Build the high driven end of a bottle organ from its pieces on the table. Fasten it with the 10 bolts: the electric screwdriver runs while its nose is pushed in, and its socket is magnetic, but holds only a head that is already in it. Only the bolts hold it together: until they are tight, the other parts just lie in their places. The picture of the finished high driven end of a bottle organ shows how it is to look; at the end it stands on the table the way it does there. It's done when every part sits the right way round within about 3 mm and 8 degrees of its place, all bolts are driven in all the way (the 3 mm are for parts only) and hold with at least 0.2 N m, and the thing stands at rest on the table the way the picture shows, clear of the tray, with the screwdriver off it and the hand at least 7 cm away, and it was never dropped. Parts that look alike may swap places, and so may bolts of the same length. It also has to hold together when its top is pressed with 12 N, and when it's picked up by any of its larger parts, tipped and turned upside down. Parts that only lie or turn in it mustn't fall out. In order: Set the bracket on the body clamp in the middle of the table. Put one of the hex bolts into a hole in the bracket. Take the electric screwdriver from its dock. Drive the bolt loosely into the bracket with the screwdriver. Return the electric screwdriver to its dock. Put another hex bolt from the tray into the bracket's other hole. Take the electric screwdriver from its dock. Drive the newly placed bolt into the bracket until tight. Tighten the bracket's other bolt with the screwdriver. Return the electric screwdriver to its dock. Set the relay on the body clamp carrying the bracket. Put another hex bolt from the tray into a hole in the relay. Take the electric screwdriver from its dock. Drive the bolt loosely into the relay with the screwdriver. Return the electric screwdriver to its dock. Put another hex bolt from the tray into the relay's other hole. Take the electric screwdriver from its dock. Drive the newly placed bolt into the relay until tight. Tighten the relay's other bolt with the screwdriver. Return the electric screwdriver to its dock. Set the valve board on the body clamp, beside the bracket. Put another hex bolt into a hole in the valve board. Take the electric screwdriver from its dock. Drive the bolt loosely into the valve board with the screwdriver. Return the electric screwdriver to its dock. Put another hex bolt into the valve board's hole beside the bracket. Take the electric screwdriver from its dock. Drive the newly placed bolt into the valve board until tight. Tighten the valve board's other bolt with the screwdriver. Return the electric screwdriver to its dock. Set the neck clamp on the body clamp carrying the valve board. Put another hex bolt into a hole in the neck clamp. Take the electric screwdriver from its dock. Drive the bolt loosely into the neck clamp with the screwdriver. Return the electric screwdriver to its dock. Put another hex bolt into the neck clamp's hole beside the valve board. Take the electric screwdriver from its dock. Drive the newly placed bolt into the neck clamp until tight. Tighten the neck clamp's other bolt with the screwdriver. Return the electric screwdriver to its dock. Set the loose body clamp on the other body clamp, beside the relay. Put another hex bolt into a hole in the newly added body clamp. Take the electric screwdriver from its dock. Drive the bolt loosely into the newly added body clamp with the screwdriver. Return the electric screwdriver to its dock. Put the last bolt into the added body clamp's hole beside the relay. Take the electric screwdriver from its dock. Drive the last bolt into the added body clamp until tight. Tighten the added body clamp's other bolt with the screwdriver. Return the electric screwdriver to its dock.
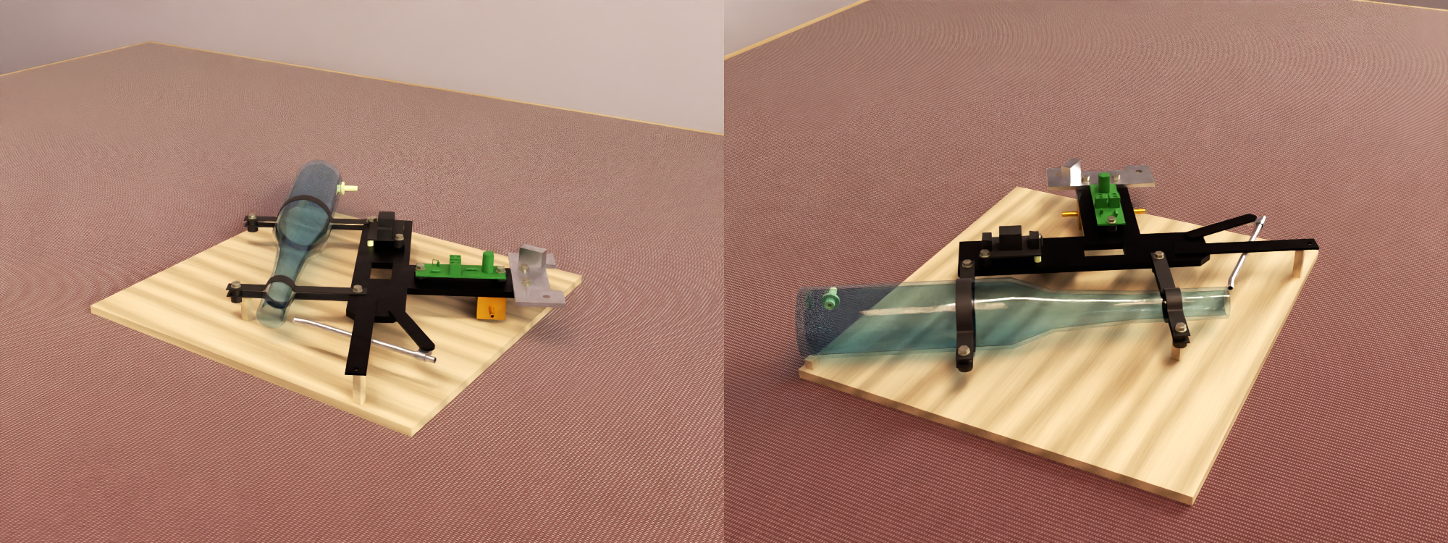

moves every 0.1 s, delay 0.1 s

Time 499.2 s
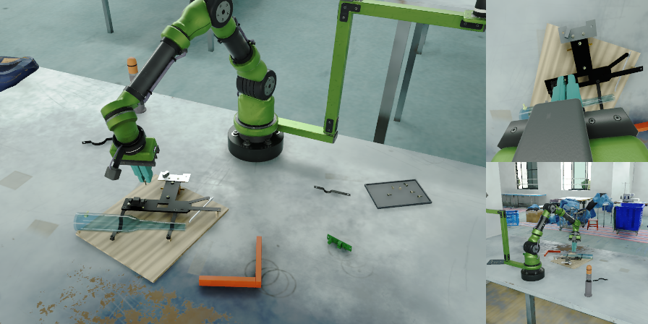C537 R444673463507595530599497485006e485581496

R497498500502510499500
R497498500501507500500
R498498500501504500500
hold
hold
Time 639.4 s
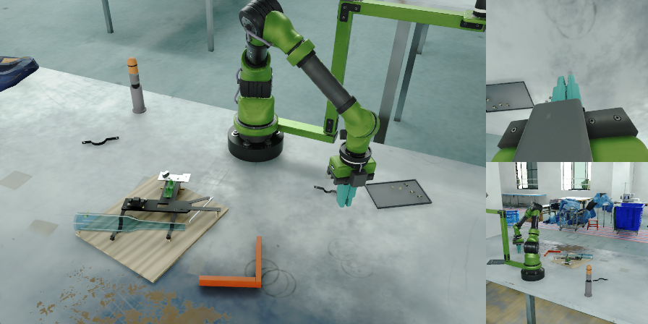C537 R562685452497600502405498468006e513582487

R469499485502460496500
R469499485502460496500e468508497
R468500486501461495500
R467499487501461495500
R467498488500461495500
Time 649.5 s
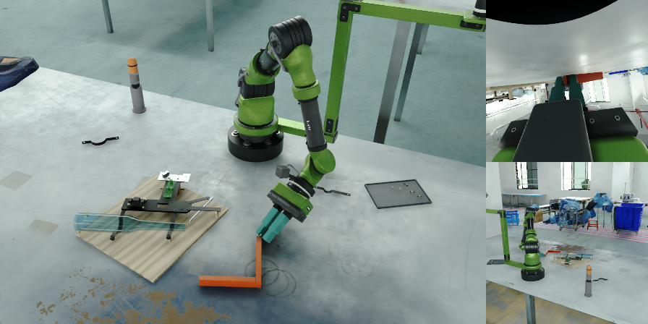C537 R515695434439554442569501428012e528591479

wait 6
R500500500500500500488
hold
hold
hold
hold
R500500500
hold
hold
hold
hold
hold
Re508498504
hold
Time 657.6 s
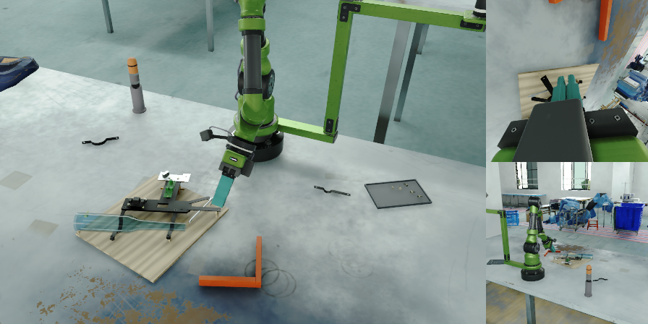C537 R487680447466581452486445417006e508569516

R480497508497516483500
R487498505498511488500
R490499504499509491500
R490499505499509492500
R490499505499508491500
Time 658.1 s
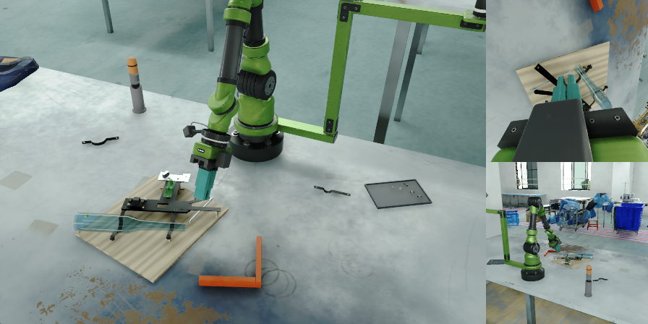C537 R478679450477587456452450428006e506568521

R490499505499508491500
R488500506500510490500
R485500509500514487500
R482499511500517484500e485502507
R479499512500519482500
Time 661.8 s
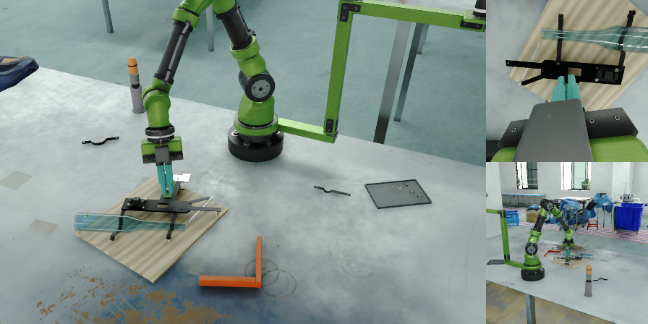C537 R456683461507594466402500481006e485572523

R498507501
hold
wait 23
R500500501
hold
hold
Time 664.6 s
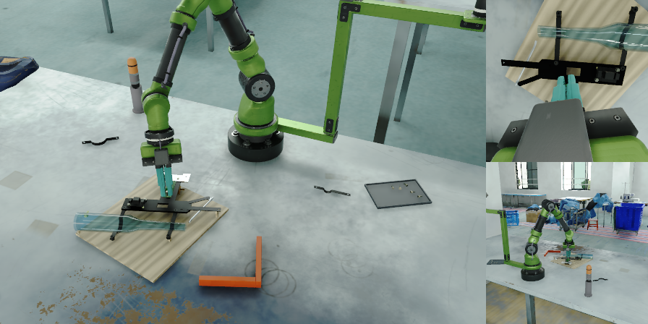C537 R456685461507594466402500481006e483573522

hold
hold
hold
hold
hold
hold
R501500500
R501500499
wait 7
R500501500
R500502500
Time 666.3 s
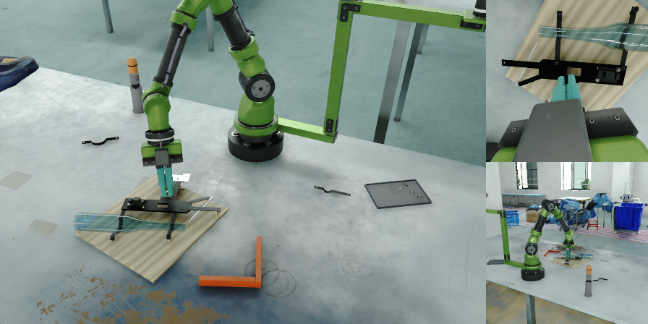C537 R456685461507594466402500481006e483573522

hold
R500502500
hold
R500502500
hold
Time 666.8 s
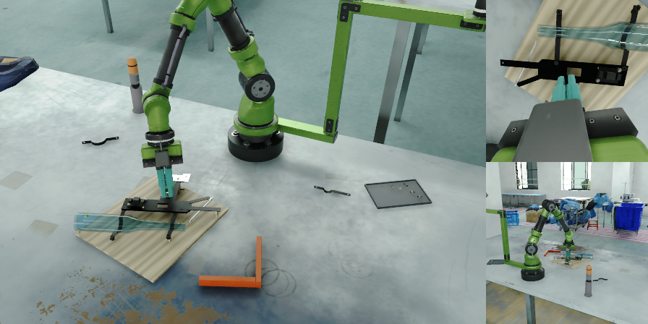C537 R456686461507594466402500481006e482574522

R500502500
hold
R500501500
R500501500
R500502500
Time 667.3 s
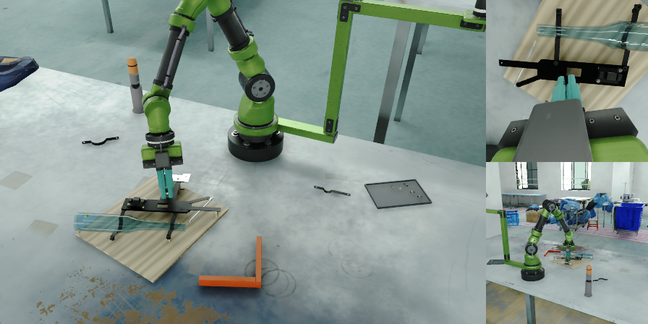C537 R456687461507594466402500481006e481574522

R500502500
R500502500
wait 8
R500501500500499500514
R500501500500499500503
R500500500500500500500
hold
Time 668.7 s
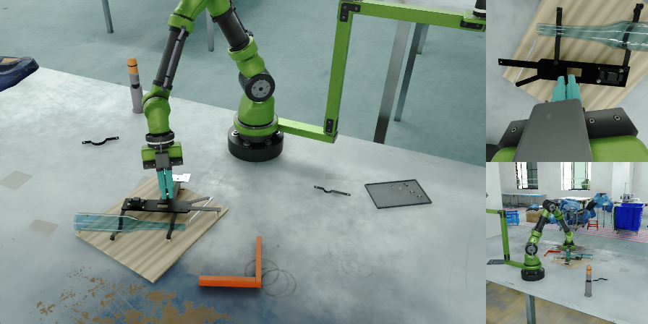C537 R456687461507594466402500480007e481574522

hold
hold
R500499500500500500503
hold
hold
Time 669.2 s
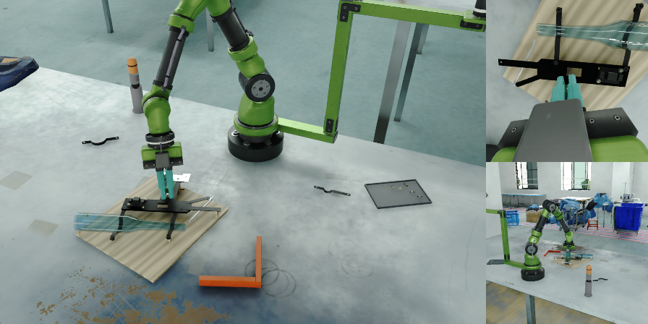C537 R456687461507594466402500480008e481574522

hold
hold
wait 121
R500498500
R500490501
R498481504500502500505
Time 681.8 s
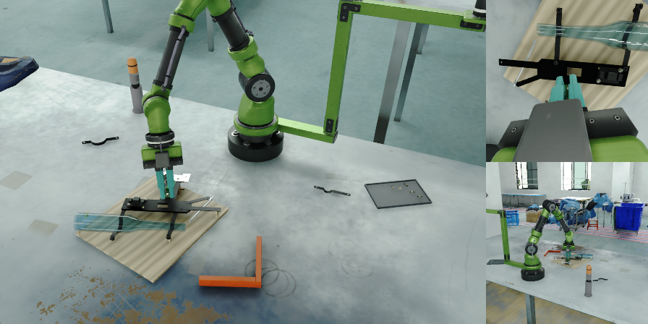C537 R456687461507594466402500480011e481574522

R493475510502506499500
R487472517503511498506
R482470525504515497500
R479469531505519497510
R478470535506522497500
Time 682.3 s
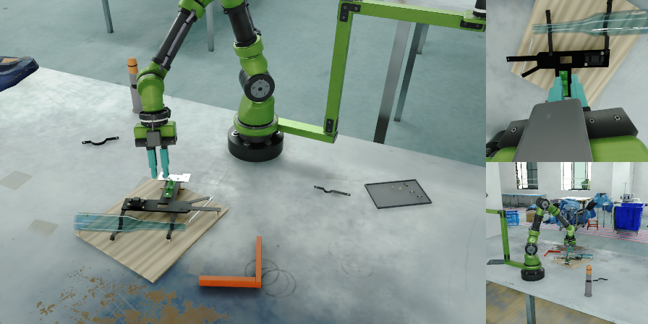C537 R451674468505595469400503495017e493569526

R477473538506523497504
R477476541506523497500
R478477543505524498504
R478477544505524498500
R480478544505524498504
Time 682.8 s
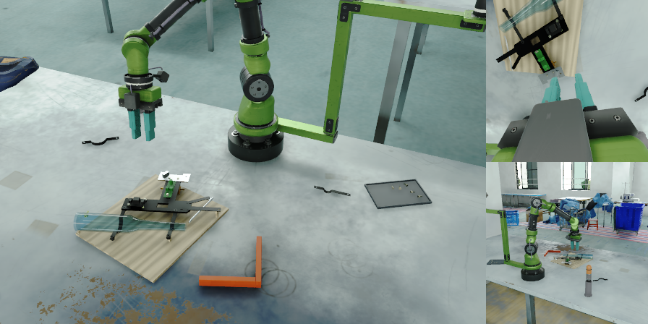C537 R439659489498598478407506537029e503567530

R481480546504524499500
R482481548504524500504
R483481549504524501500
R484482548504525501504
R484485549503525501500
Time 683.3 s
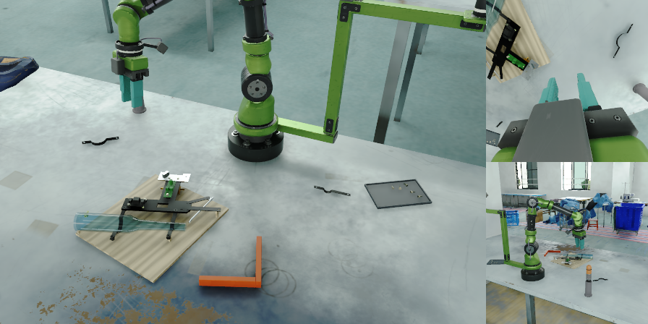C537 R428648514491599488433503574037e506567533

R486487550503525502504
R487488551502525503500
R489488551502525503504
R491489551502525503500
R492489550502524504505
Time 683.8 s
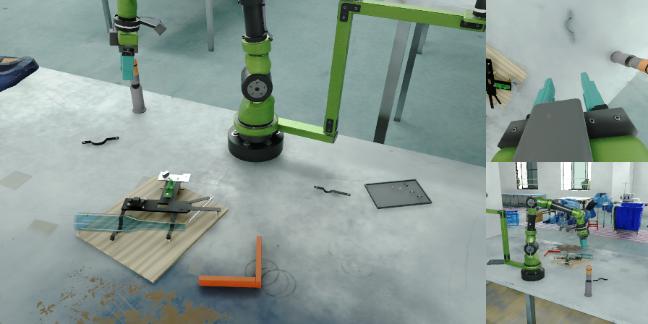C537 R420641540484599498474498597049e505567534

R491490551501525505500
R492491552501525505504
R497492553500525505500e490501499
R501495552500525506500
R502498552500525507500
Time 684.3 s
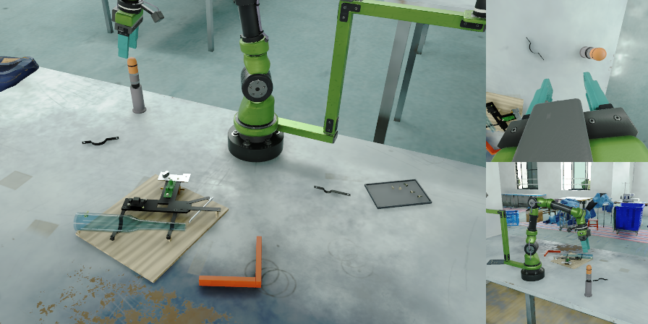C537 R416636565478597507516497599058e501567536

R503507546500521506500e486502498
R502527526500511503500
R499542508500503501503
R496544504
R493538503501500500497e475507495
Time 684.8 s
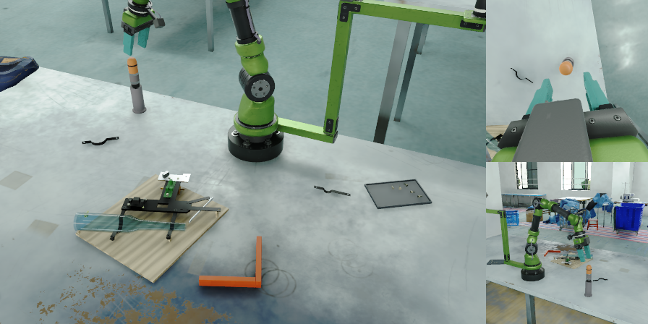C537 R416643585474595514547500588058e493569534

R492533505
R491529505500500500495e472511494
R492527506e472512494
R492524504500500501494
R494519503e482509498
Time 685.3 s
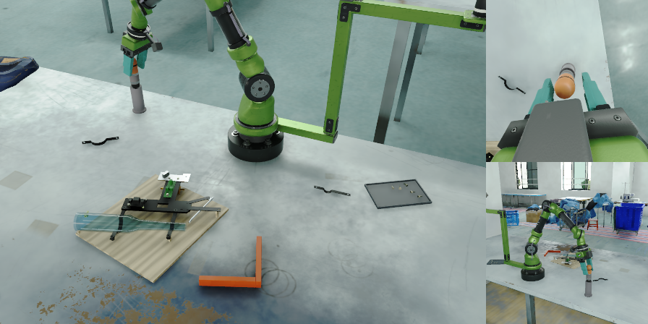C537 R412663588474595514547500588053e478574531

R495513502
R497506501
hold
hold
hold
hold
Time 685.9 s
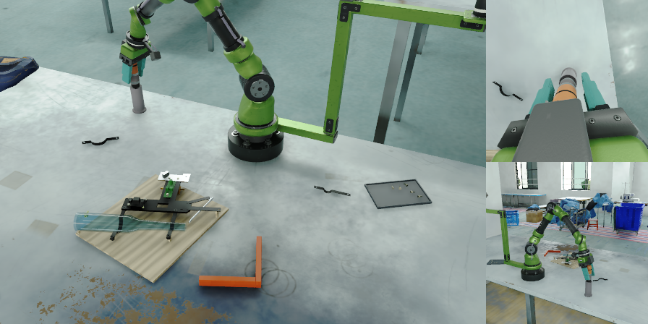C537 R410669589473595514547500588052e473577531

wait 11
R500501499
R500502498
R500502498500499500460
R500501499500499500460
R500500500500500500460
hold
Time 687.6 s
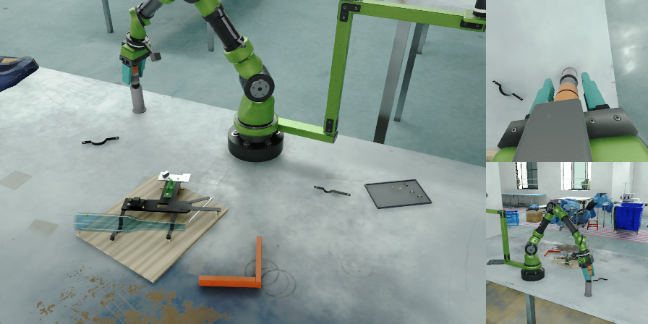C537 R410669588473595514547500589052e473577531

R500500500500500500460
R500500500500500500490
R500500500500500500490
R500500500500500500490
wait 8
Re502499503
hold
hold
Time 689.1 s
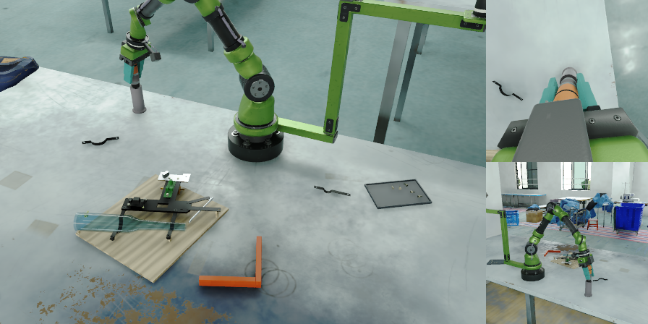C537 R410669588473595514547500588035e473577531

hold
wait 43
R500495500
R499486500
R498475500
R498466500
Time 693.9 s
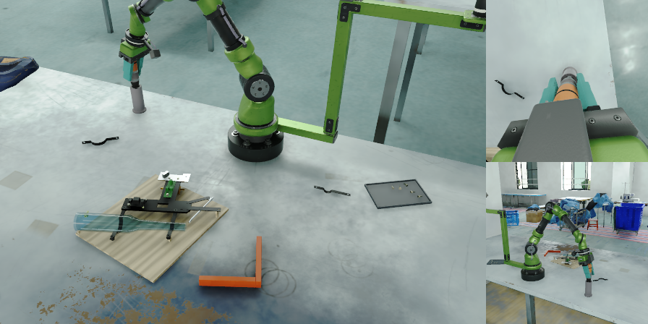C537 R410667588473595514547500588035e474576531

R499462499
R500460500
R501463498
R504468494500499500500e515494496
R507477483500498500500
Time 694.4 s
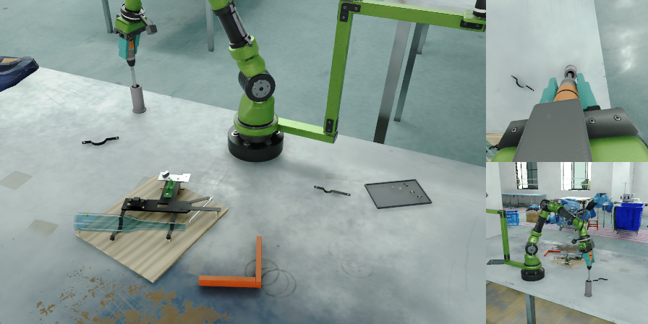C537 R410646587473595514547500588035e482573531

R512488465500497500500
R516496453500497499500
R517499451500496499500
R518499452500496500500
R518500452499496500500
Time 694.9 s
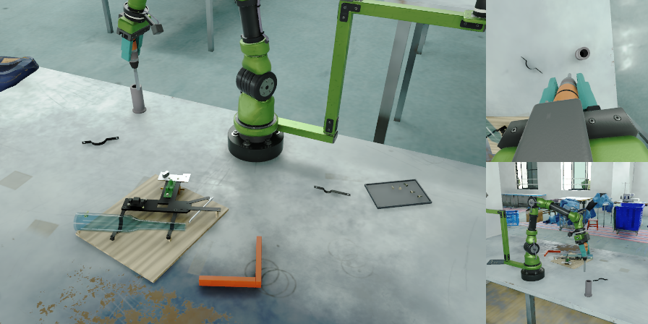C537 R417641567472595513541499591035e502567533

R517501453499496499500
R515502455500496499500
R514502454500496500500
R514502452499496500500
R514502450499496500500
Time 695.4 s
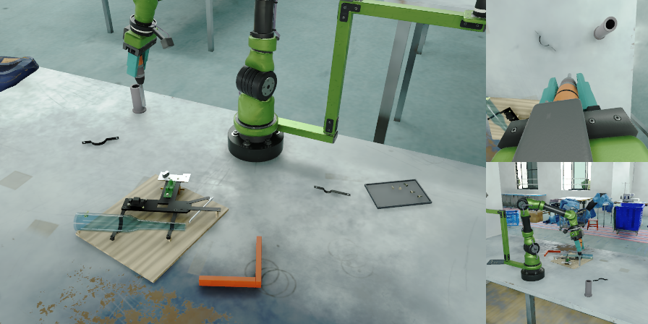C537 R426642542471595511535499594035e517568547

R515503450500496500500
R516503450500496500500
R516502451500496499500
R516502451499496499500
R515505451499496500500
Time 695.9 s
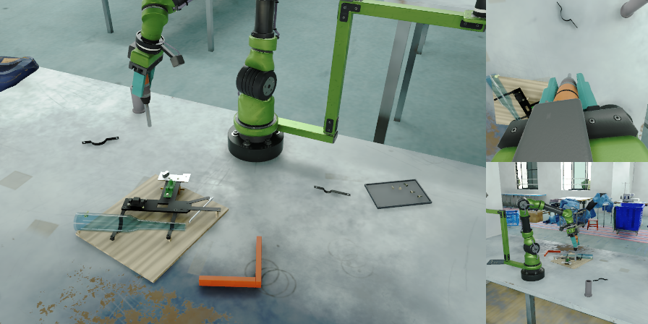C537 R435644516471595509528499596035e518568547

R515506451500496500500
R515506451500496500500
R516506451499496500500
R517507452499496500500
R517507453500496500500
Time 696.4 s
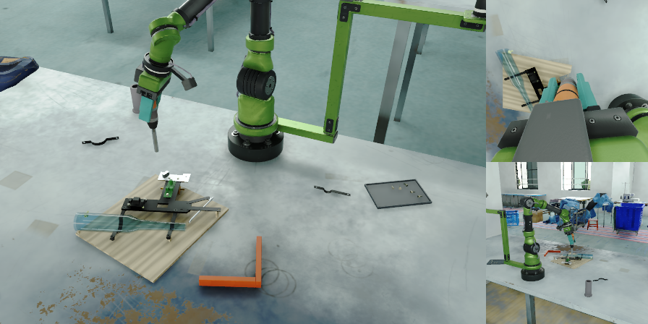C537 R444647490470595507521499598035e513567540

R517508455500496500500
R515508459499496500500
R512508465499497500500
R509506474500498500500
R507503482500498500500
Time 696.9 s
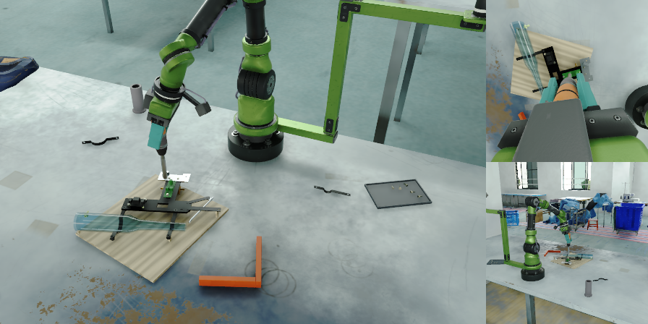C537 R452652470470595505515500599035e508567528

R504501489
hold
hold
hold
hold
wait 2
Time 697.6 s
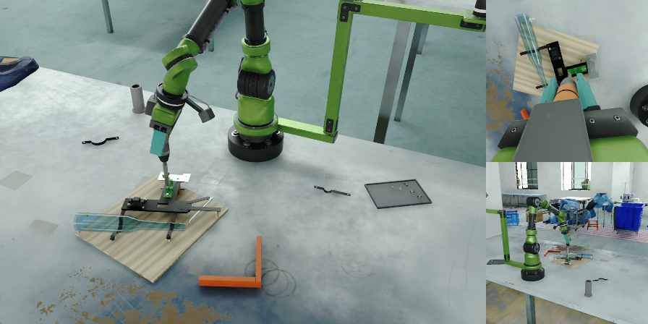C537 R454653465470595505514500599035e507567524

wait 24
R500501500
R499507498
R497513497
R498513498
R499510499
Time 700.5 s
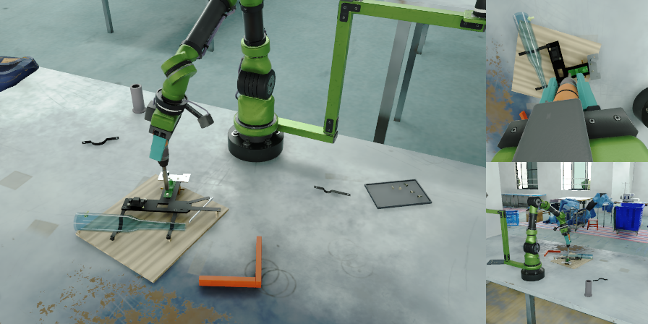C537 R453657464470595505514499599035e506568522

R500506500
R500503500
R500501500
hold
hold
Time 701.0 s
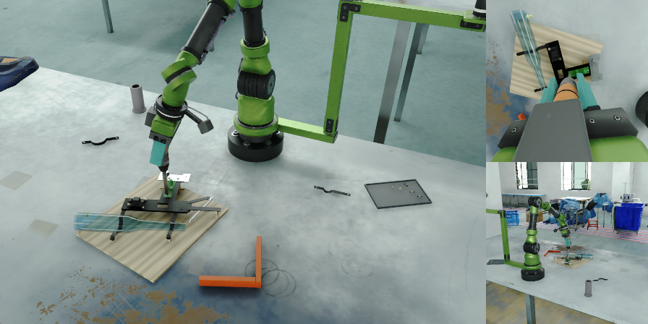C537 R453659464470595505514499599035e505568521

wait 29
R500501500
R500502500
R500502500
R500502500
hold
hold
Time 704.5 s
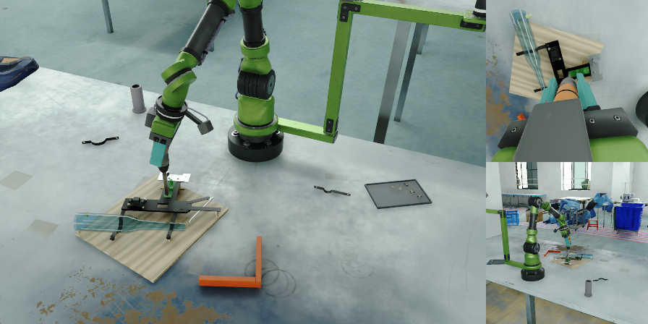C537 R453660464470595505514499599035e505568520

hold
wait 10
R501501500
R501501499
hold
R501501500
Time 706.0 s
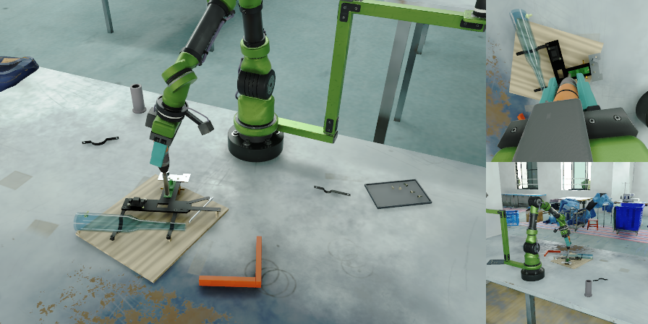C537 R453660464470595505514499599035e505568520

hold
R501501501
R500500501
R499500501
R498500500
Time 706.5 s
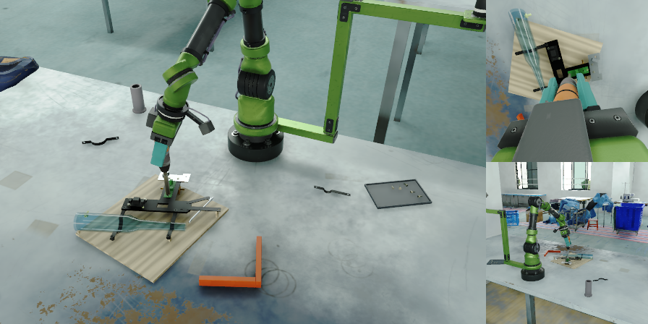C537 R453660464470595505514499599035e505568520

hold
R499499499
R499499499
hold
R501499499
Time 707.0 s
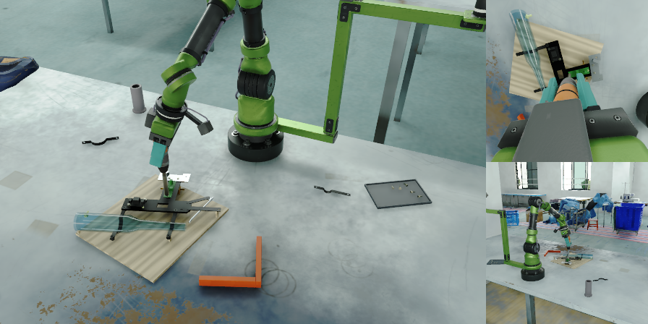C537 R453660464470595505514499599035e505568520

hold
R501499500
hold
R500500501
R500500500
R500500500
hold
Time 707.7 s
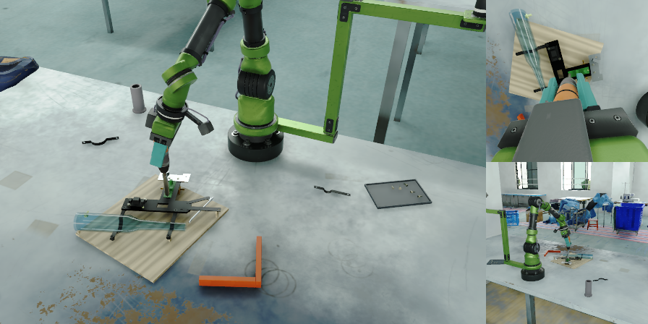C537 R453660464470595505514499599035e505568520

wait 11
R500500500
R500502500
R500504500
R500505500
R500506500
hold
hold
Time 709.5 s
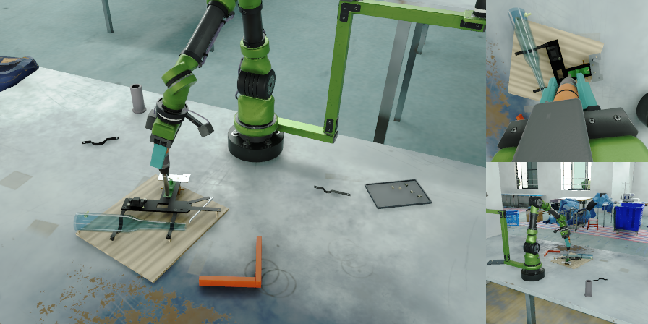C537 R453661464470595505514499599035e505568520

R500504500
hold
hold
hold
hold
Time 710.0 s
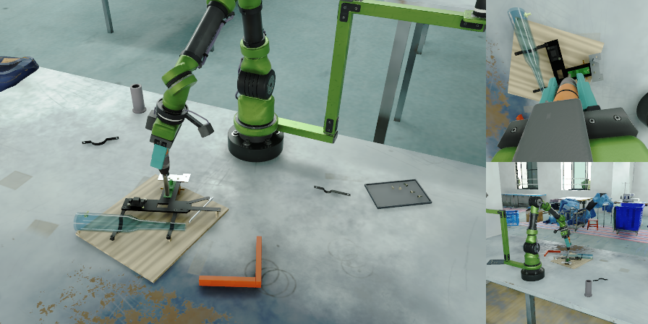C537 R453661464470595505514499599035e505568519

R500504500
hold
hold
R500504500
hold
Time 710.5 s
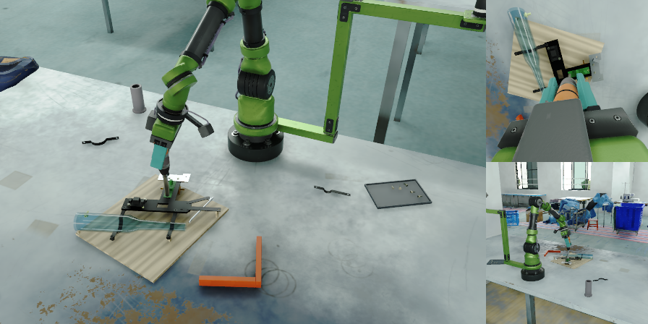C537 R453662464470595505514499599035e505568519

R500504501
hold
R500504500
R500504500
hold
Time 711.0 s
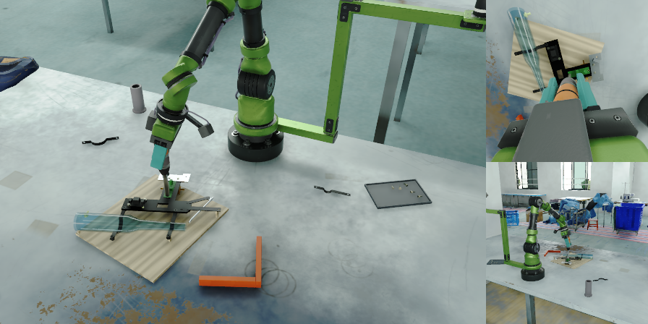C537 R453662464470595505514499599035e505568519

hold
R500501500
R500499500
hold
hold
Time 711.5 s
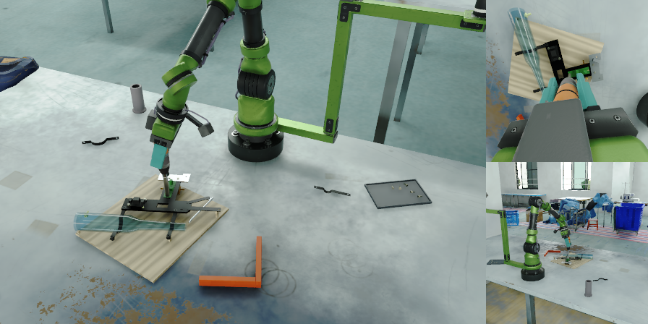C537 R453661464470595505514499599035e505568519

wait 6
R500501500
R500499500
R500498500
R500497500
hold
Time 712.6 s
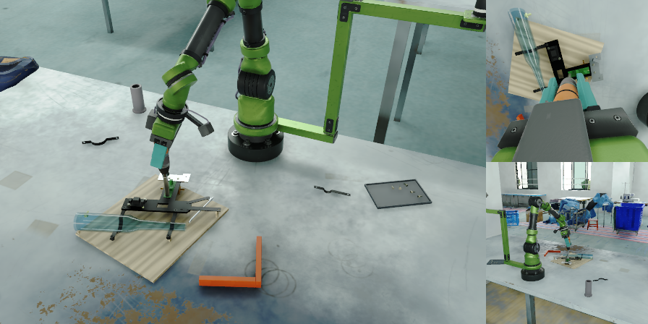C537 R453661464470595505514499599035e505568520

R500497500
hold
hold
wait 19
R500497500
R500491500
